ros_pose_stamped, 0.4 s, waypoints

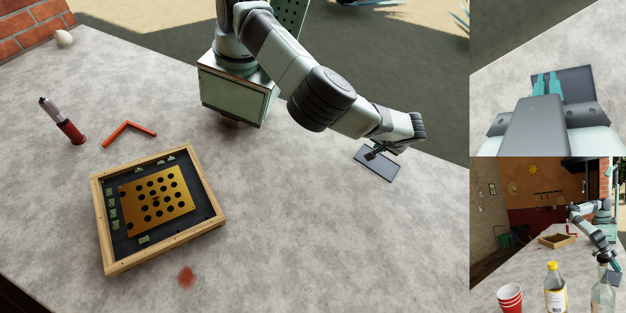R -55 543 50, -50 18 -85, 32 95 1, 11. Camera 604 231 644, -51 -19 -84, -44 89 6
pose: {position: {x: -0.0545, y: 0.5429, z: 0.0497}, orientation: {x: -0.153, y: -0.949, z: -0.049, w: 0.273}}
gripper: {position: 0.0113}

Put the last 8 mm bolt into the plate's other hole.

pose: {position: {x: -0.0465, y: 0.5409, z: 0.0250}, orientation: {x: -0.152, y: -0.878, z: -0.082, w: 0.447}}
